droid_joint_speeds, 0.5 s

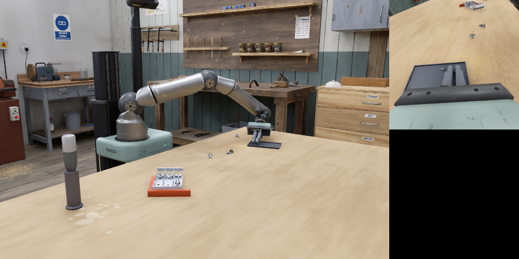R joints -46 68 13 59 -57 102 -38, 516 346 17, 26 -85 -46, -95 -30 0, 7. Torso joints 404. Base. Camera 1265 -1087 430, -60 77 -22, 79 61 0

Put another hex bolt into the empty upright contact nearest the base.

[0.00, -0.01, 0.00, 0.01, 0.00, 0.01, 0.00, 0.97, 0.000, 0.000, 0.000, 0.000]
